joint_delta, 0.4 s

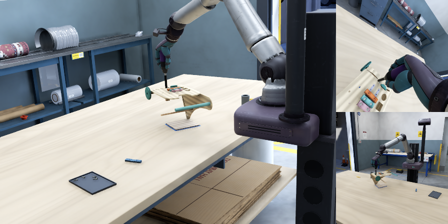R joints 13 39 -8 72 8 31 -8, 693 -193 273, 0 -3 -100, 96 -28 1, 26, tips 15 25 124, 21 66 125, 4 66 125, -12 61 122, -28 62 109. Torso joints 675. Base. Camera -511 1321 622, 60 -75 -28, -79 -60 -6

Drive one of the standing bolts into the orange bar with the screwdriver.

R501498501501501503499485t504535486i499480492m501489496r500500500l500500500 B500500500
